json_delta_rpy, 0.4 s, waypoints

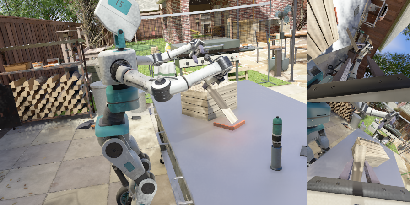R 502 -254 1037, 1 84 -54, 92 20 33, 42. L 557 48 1148, -21 -95 -22, 50 -30 81, 62. Base. Camera 36 -1553 1380, 12 95 -29, 98 -15 -11

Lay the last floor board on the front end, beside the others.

{"right": {"position": {"x": 5.9, "y": 91.9, "z": 55.1}, "rotation": {"roll": 21.2, "pitch": -15.1, "yaw": 3.0}, "grip": 0.25}, "left": {"position": {"x": -0.8, "y": -5.6, "z": -2.0}, "rotation": {"roll": 0.2, "pitch": 0.1, "yaw": 0.4}}}
